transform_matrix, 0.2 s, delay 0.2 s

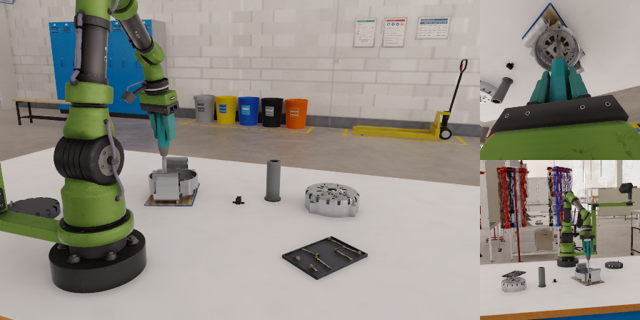R 381 75 182, 21 -2 -98, 19 98 2, 36. Camera -504 -452 383, 91 31 -26, 33 -94 1
matrix: -0.959 0.187 0.212 0.381 0.186 0.982 -0.024 0.075 -0.213 0.016 -0.977 0.182; gripper: 0.036

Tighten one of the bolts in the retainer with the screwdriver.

matrix: -0.960 0.188 0.209 0.384 0.183 0.982 -0.043 0.078 -0.213 -0.003 -0.977 0.178; gripper: 0.000
